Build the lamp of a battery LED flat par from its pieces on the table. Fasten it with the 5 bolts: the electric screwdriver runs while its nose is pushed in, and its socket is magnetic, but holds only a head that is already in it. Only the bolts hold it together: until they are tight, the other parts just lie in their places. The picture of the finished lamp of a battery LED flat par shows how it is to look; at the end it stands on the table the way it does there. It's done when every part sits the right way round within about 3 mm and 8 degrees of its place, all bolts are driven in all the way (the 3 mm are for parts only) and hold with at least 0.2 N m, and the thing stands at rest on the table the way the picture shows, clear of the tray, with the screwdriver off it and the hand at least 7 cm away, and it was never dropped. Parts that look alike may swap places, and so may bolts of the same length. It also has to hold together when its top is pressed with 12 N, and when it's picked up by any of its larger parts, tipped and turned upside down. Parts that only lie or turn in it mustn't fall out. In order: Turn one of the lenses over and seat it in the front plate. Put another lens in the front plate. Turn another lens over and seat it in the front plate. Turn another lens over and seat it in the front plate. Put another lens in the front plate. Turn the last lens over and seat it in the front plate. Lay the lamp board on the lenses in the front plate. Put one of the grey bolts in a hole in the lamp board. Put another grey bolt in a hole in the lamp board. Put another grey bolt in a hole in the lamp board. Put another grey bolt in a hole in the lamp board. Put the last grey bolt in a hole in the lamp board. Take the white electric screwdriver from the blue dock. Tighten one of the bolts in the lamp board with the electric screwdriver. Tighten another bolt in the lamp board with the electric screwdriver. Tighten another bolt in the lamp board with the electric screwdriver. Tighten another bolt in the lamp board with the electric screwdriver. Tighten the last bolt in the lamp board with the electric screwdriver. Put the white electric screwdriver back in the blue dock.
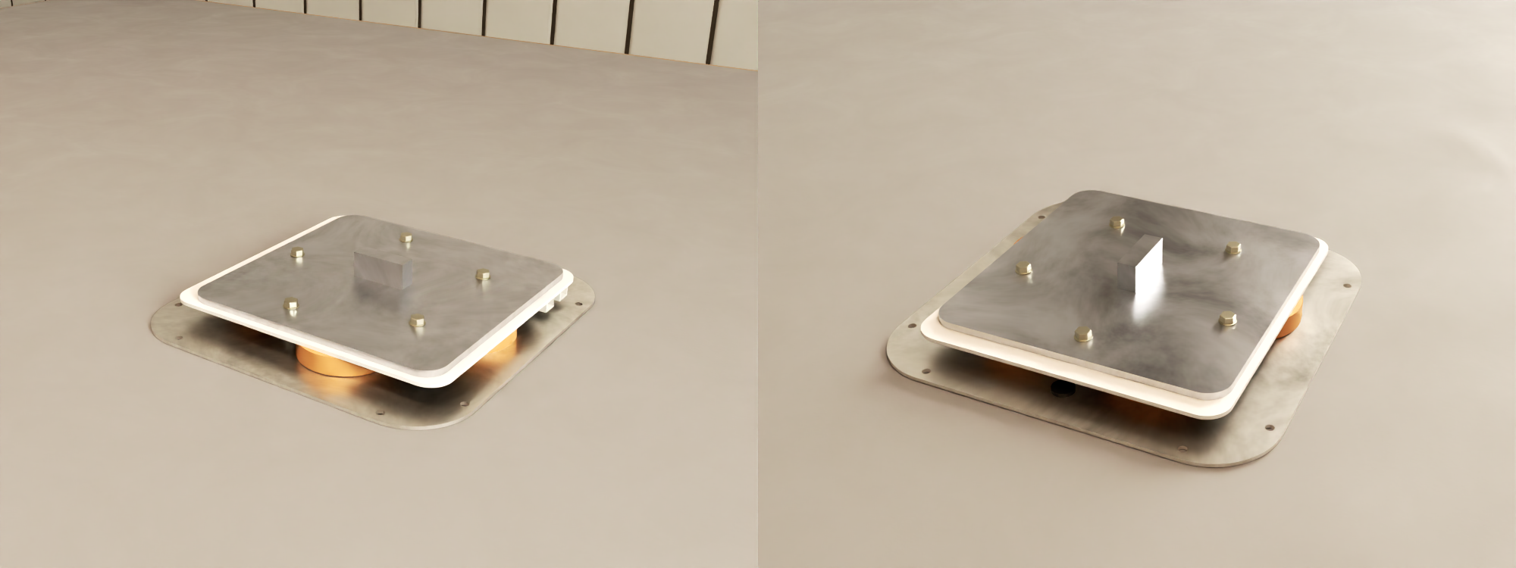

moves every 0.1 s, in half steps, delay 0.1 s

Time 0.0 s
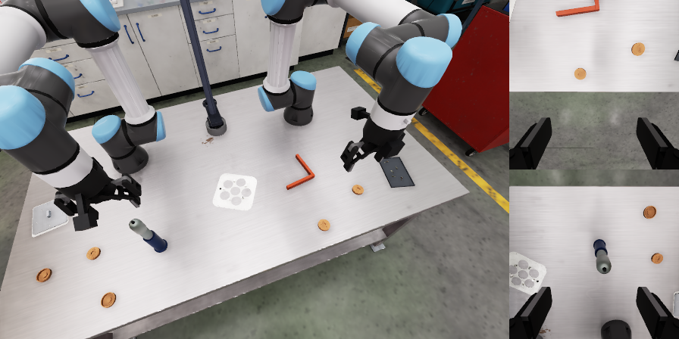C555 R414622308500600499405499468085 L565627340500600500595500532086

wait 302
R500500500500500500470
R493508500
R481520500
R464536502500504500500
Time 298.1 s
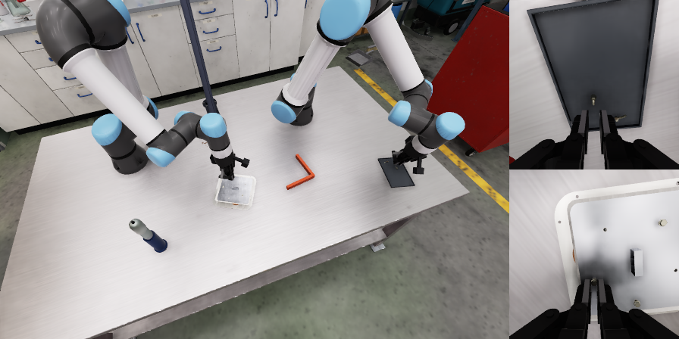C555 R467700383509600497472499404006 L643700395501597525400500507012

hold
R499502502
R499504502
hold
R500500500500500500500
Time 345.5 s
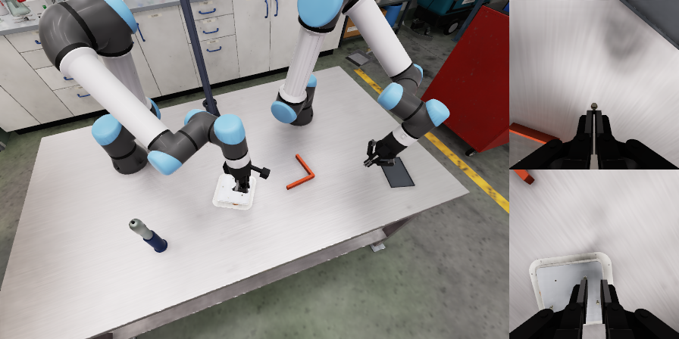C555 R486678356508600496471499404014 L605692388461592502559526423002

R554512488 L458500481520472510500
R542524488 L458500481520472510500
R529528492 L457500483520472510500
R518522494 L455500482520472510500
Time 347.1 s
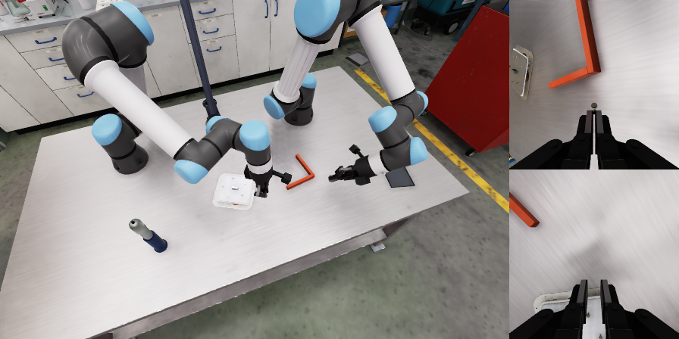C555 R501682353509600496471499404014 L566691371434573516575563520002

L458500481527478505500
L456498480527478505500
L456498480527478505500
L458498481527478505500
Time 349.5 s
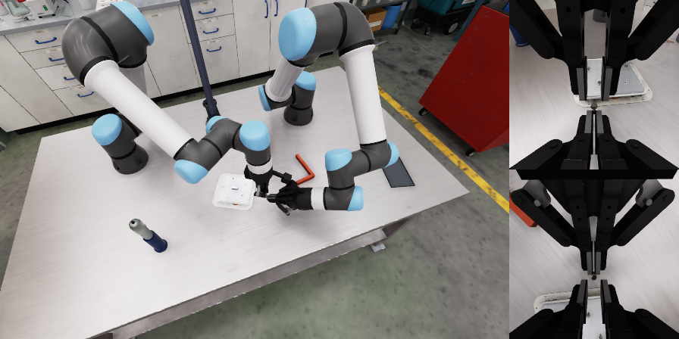C555 R501682353509600496471499404014 L507691351413542525528500596002

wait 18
R500502500
R500504500
R500508500
R501508498
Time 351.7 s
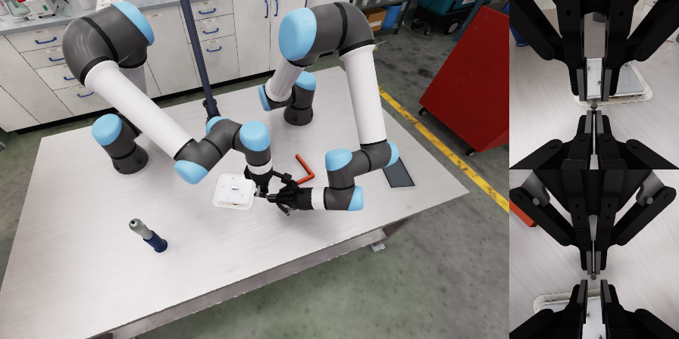C555 R501683353509600496471499404014 L507691351413542525528500596002

R501508498
R502506501
R502506501
R500504500
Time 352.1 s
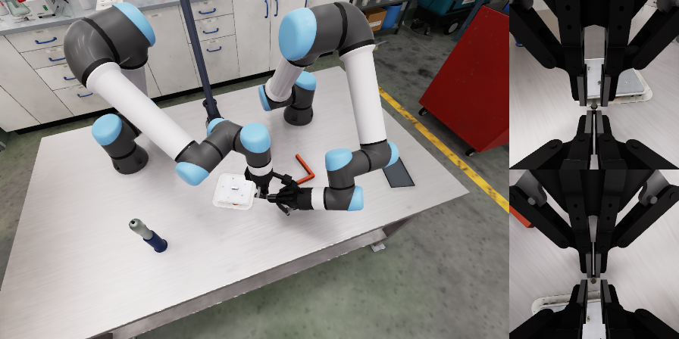C555 R502684353509600496471499404014 L507691351413542525528500596002

hold
R500502500500500500486
hold
hold
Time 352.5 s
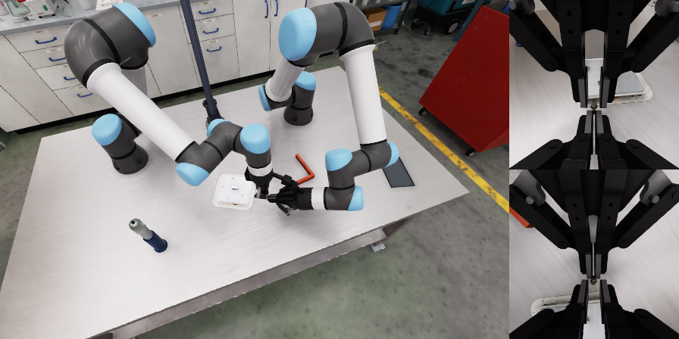C555 R502685352509600496471499404006 L507691351413542525528500596002

hold
hold
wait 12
L500498500500500500514
L500498500500500500510
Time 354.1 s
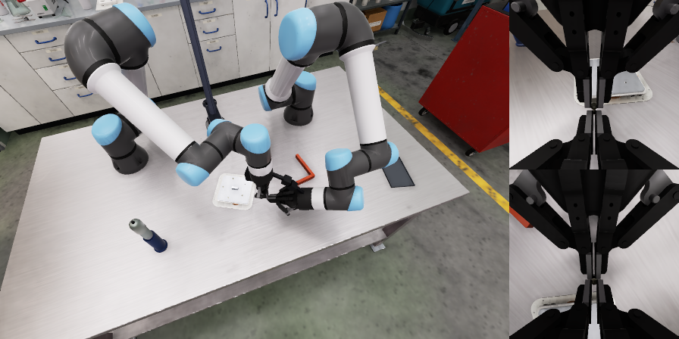C555 R501685352509600496471499404005 L507691351413542525528500596002

L500500500
hold
hold
hold
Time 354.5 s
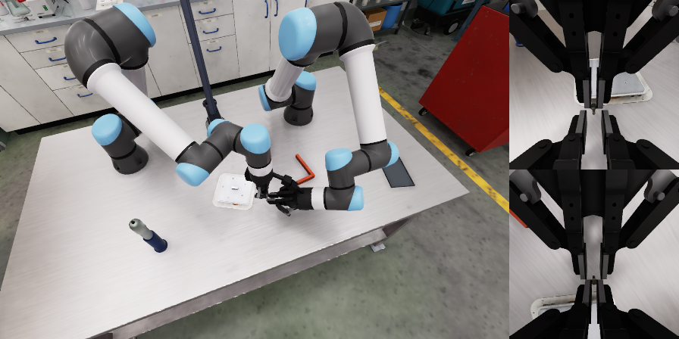C555 R501685352509600496471499404005 L507690351413542525528500596016

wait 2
R500498500
R498488503 L515500495
R493476508 L531500491
R481482519 L549498492
R469498532 L561496500500502500500
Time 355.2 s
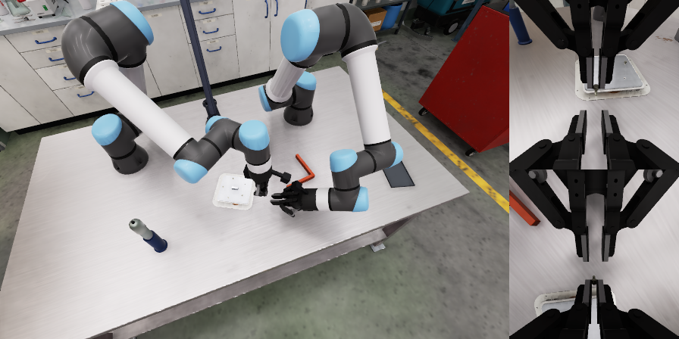C555 R500682354509600496471499404005 L512690350413542525528500596016

R455516550 L552494518491506499500
R444526565 L534492537479510496500
R440530569 L516490547473514495500
R439530566 L508492549470516496500
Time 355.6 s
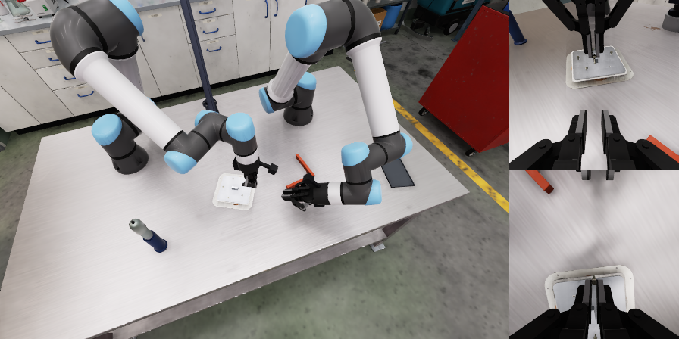C555 R490686365509600496471499404005 L521689355415546525532510594016

R451534554 L501492548468518495500
R467538536 L500492549469518493500
R481536519 L502494543475514494500
R493532508 L503494534483510497500
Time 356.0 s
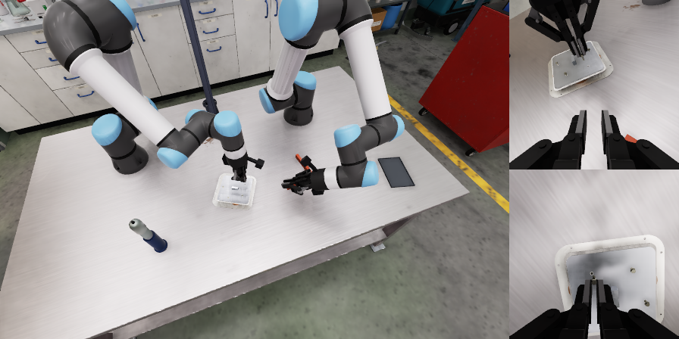C555 R480693375509600496471499404005 L522687366420554524544529585016

R499520502 L501496522492506498500
hold
hold
R500500500
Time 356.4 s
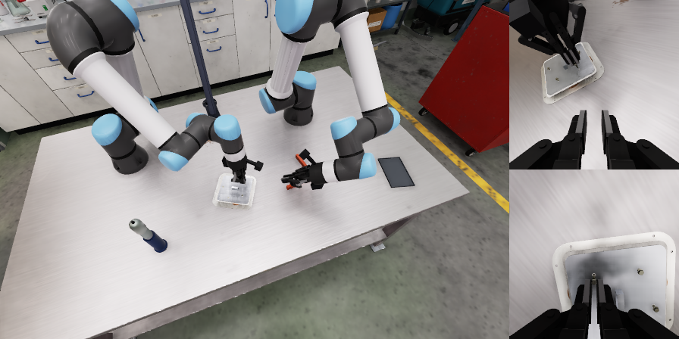C555 R480697376509600496471499404005 L522687370421557523548533581016

hold
hold
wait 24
R498504499
R497506501
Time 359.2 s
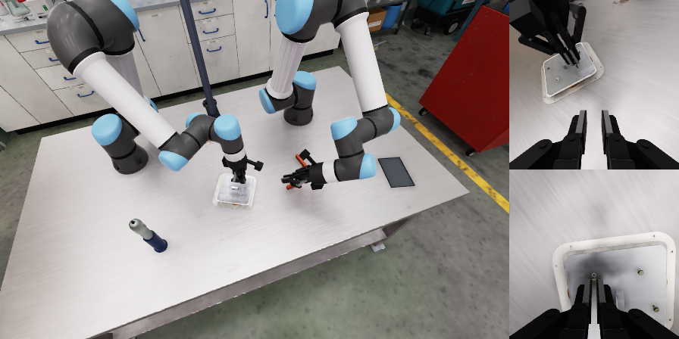C555 R480697376509600496471499404005 L522687369421557523548533582016

R499506502
R500504500
hold
hold
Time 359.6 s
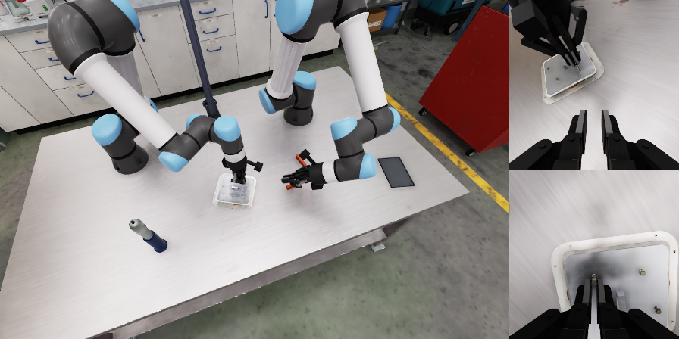C555 R480698376509600496471499404005 L522687369421557523548533581016

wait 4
R500502500
R500504500
R500504500
R500504500
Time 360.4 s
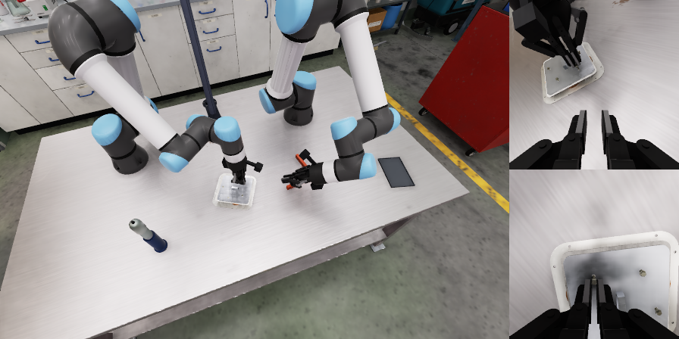C555 R479698376509600496471499404005 L522687369421557523548533581016

R500504500
R500504500
R500504500
R500504500
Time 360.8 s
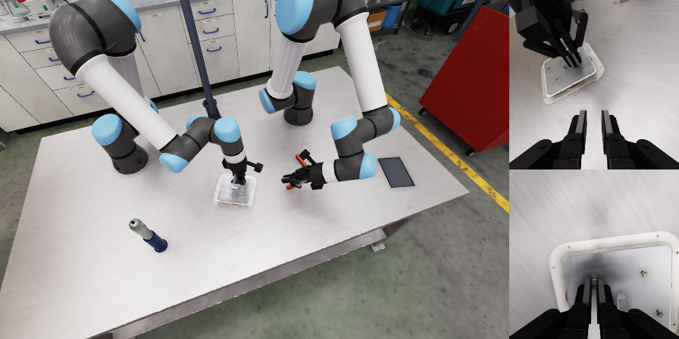C555 R479699376509600496471499404005 L522687369421557523548533581016

R500504500
hold
R500504500
hold
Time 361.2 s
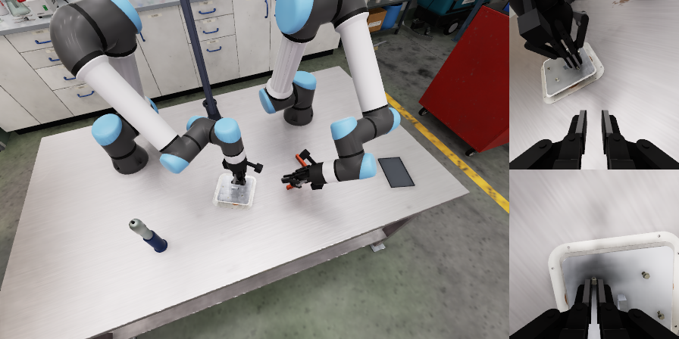C555 R480700376509600496471499404005 L522687369421557523548533581016

R500500500
hold
hold
hold
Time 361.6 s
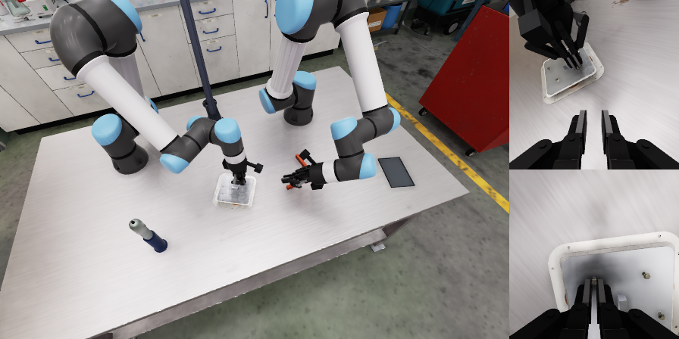C555 R480700376509600496471499404005 L522687369421557523548533581016

hold
hold
hold
hold
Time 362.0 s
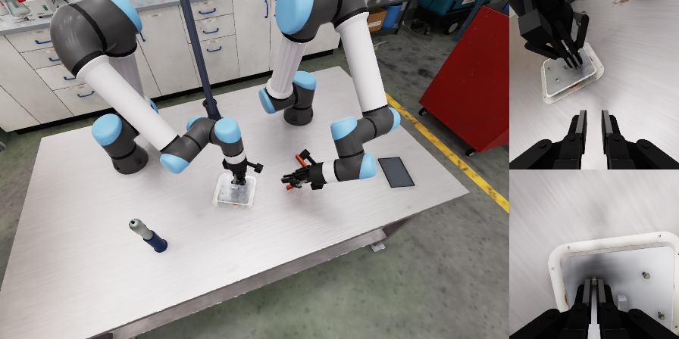C555 R480700376509600496471499404005 L522687369421557523548533581016

hold
hold
hold
hold
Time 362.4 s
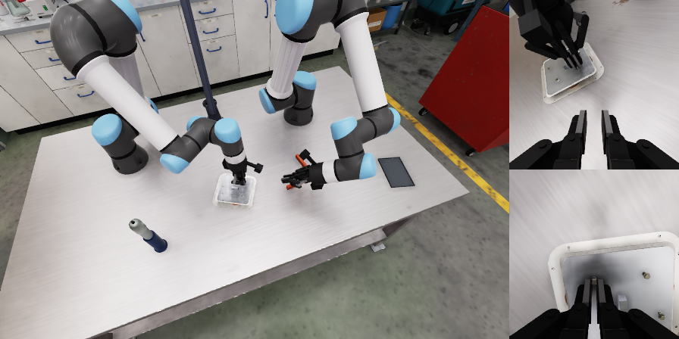C555 R480700376509600496471499404005 L522687369421557523548533581016

hold
hold
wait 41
R500500500500500500514 L493500500500498500492
R500500500500500500513 L477502500503496499500
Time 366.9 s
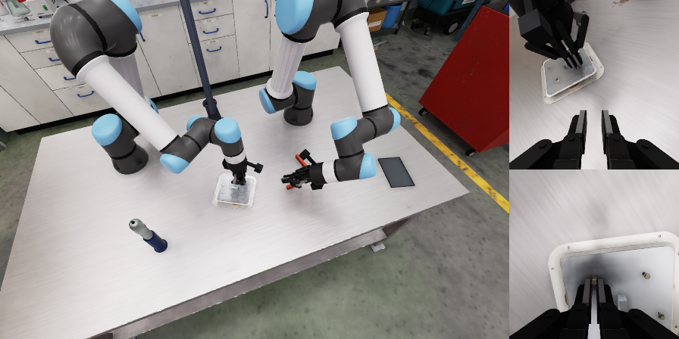C555 R480700376509600496471499404007 L522687369421557523548533582016

L459504498509492496500
L441506497516484496500
R500494500 L428508499520478494500
R499478497 L422510497523474493500
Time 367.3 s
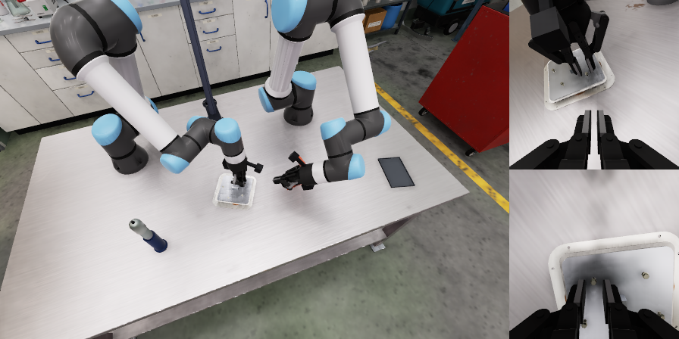C555 R480700376509600496471499404019 L511688369420557522541524588006

R494462491500500500533 L420510496522474495500
R476448481 L420510496524474496500
R460442469500502500500 L425512497521476496500
R445442455502504501500 L435520496514480497500
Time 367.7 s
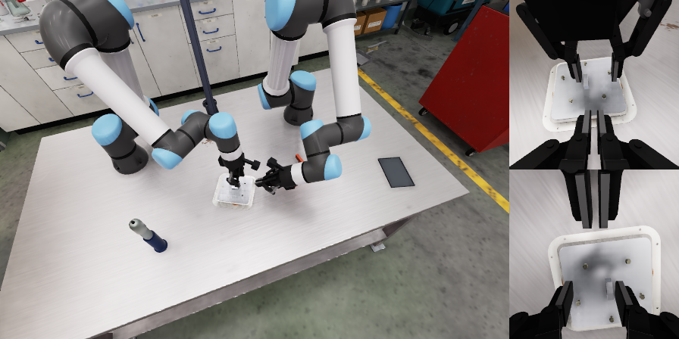C555 R476691373509600496471499404053 L494690368419557518525505597006

R434446446502506504500 L450530498508488498500
R434446443502508504500 L475532499504494500500
R434444443500508504500 L491526499
R432446442501508505500 L498514499
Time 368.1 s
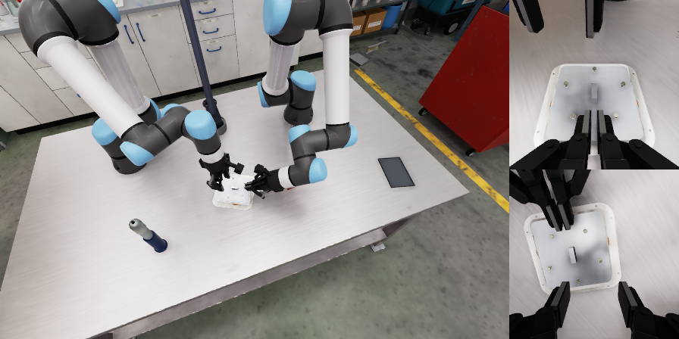C555 R462679361508600497467500406052 L485696367419556515518499598006

R430446441501510505500
R431446444501510505500 L502500501
R431446444501508505500
R432448442501508505500
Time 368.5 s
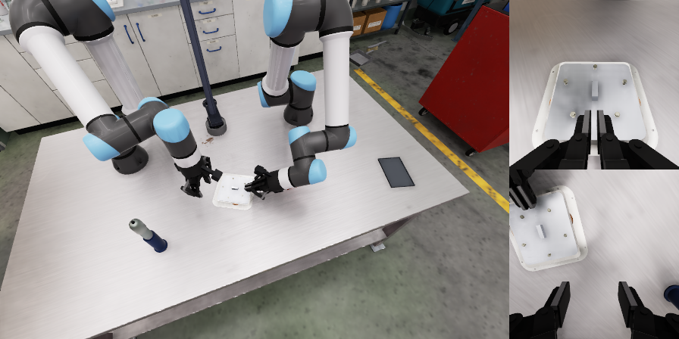C555 R447667349506600498461500408052 L485697367419556515517499598006

R432448442500508504500
R432446442500508504500
R431448444501508505500
R432448442501508505500
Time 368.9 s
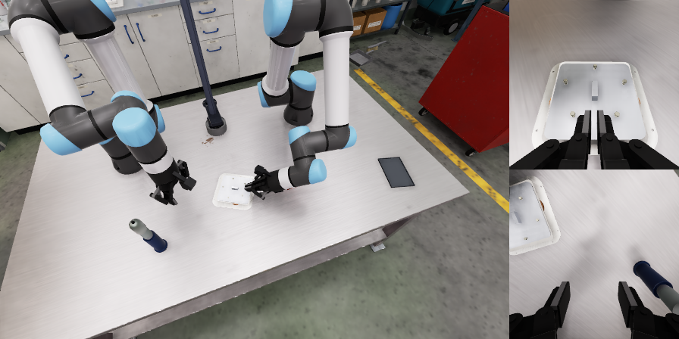C555 R433655337503600498455500411052 L485697367419556515517499599006

R433448441502508504500
R432448442502508504500
R433450445500508504500
R437452450500506504500
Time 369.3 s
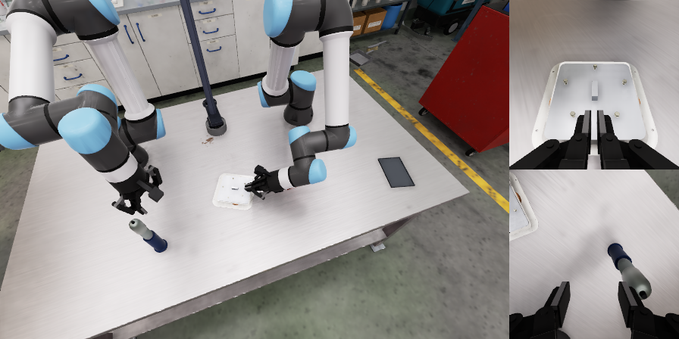C555 R418644324501600499450500413052 L485697367419556515517499599006

R447466456501504503500
R461492467
R474512477
R487524487
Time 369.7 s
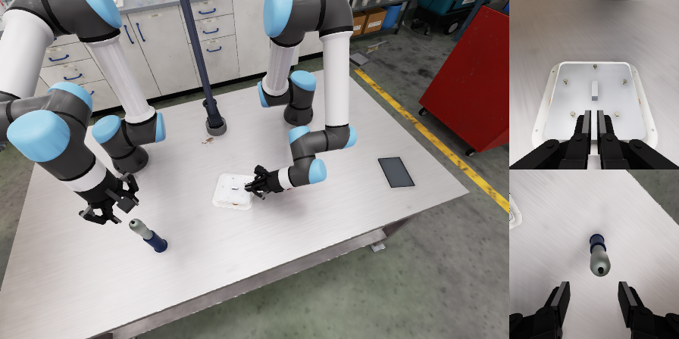C555 R408639316500600499448500415052 L485697367419556515517499599006

R495524497
R500514500
hold
hold
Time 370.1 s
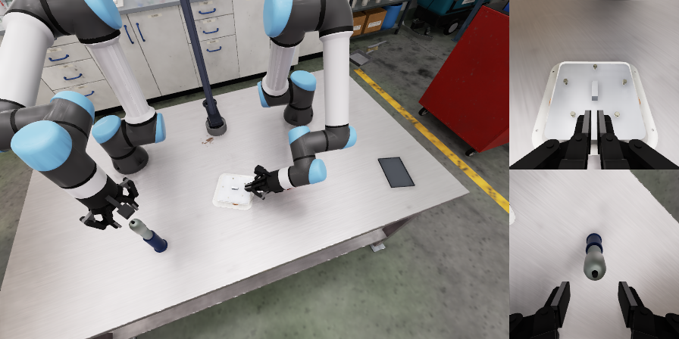C555 R406643315500600499448499415052 L485697367419556515517499598006

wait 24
L500502500
L499506502498500499500
L499510502497500498500
L501510503
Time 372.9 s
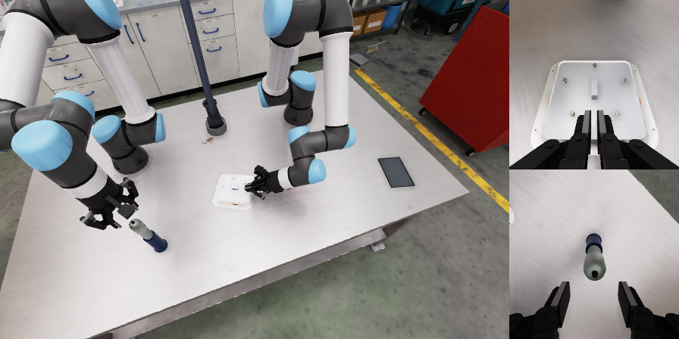C555 R406643315500600499448499415052 L485698367419557514517500598006

L502510501
L500510500
L500510500
L500510500
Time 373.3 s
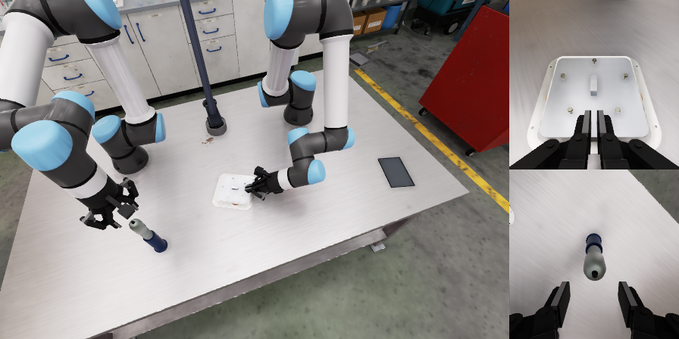C555 R406643315500600499448499415052 L485700368419557514517500598006

L500514500
hold
L500510500
hold
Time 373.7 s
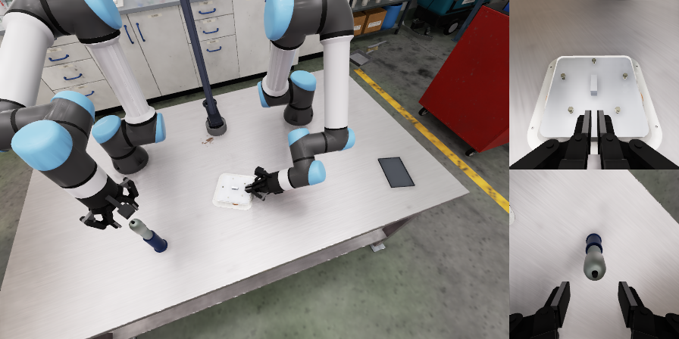C555 R406643315500600499448499415052 L485700368419556514517500598006

hold
hold
hold
hold
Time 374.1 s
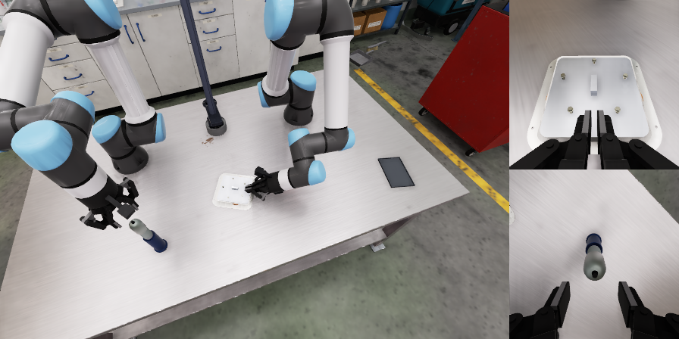C555 R406643315500600499448499415052 L485700368419556514517500598006

hold
hold
hold
hold
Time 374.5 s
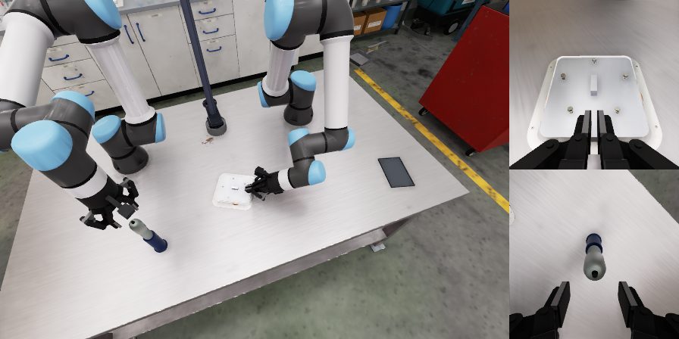C555 R406643315500600499448499415052 L485700368419556514517500598006

hold
hold
hold
hold
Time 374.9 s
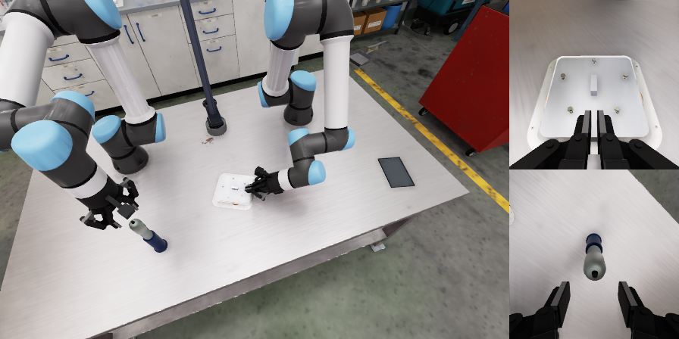C555 R406643315500600499448499415052 L485700368419556514517500598006

hold
R500502500
R500514500
R498530499
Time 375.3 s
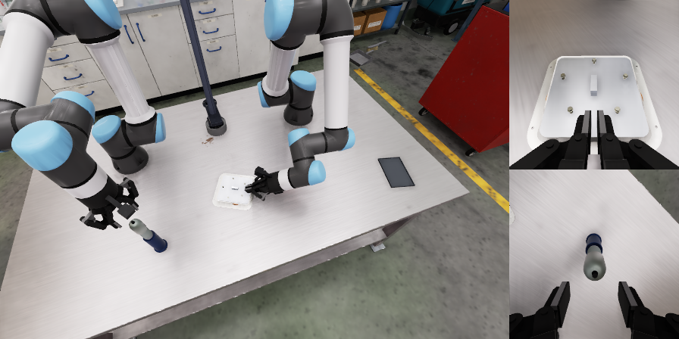C555 R406643315500600499448499415052 L485700367419556514517500598006

R497548501
R497560501501500498500
R500564500
R500560500
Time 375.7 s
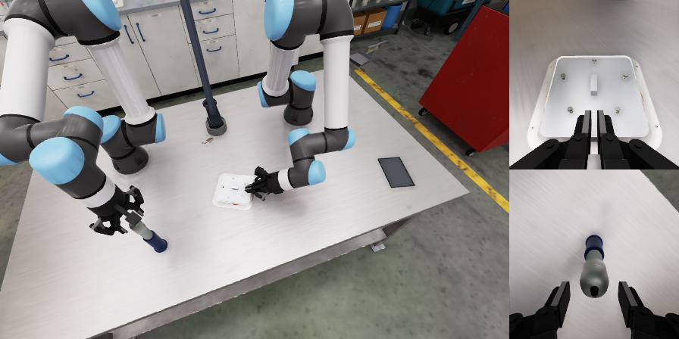C555 R406654315500600500448500415052 L485700367419556514517500599006

R502546501
R500532500
R500516500
R500508500500500500468
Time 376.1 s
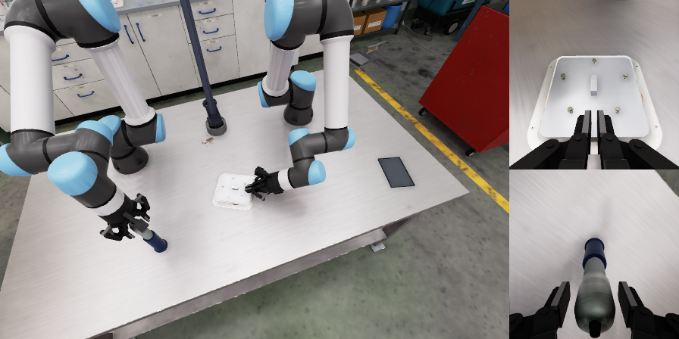C555 R406663315500600500448500415052 L485700367419556514517500599006

hold
hold
hold
hold
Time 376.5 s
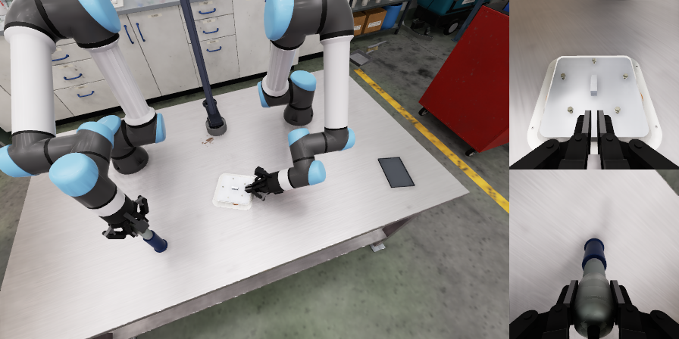C555 R406664315500600500448500415034 L485700367419556514517500599006

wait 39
R500498500
R500486500
R500466500
R498442499
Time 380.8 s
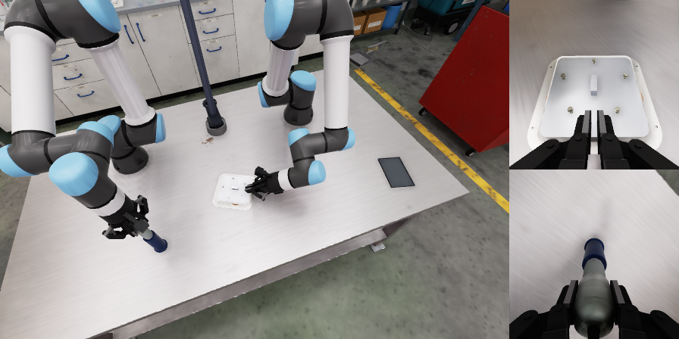C555 R406663315500600500448500415034 L486700367419556514517500599006

R498420499
R498406499
R498398499
R503406502
